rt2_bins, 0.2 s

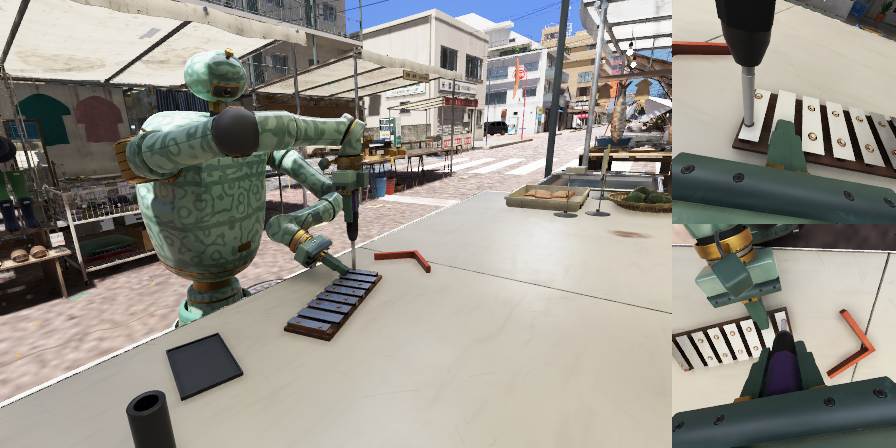R 521 9 167, 0 -1 -100, 1 100 -1, 29. L 511 -34 33, 88 0 -47, 0 -100 1, 0. Base. Camera 874 -787 374, -43 87 -25, 90 44 -5

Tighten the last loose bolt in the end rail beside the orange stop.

0 128 128 128 128 128 128 212 128 128 128 128 128 128 255 128 128 128
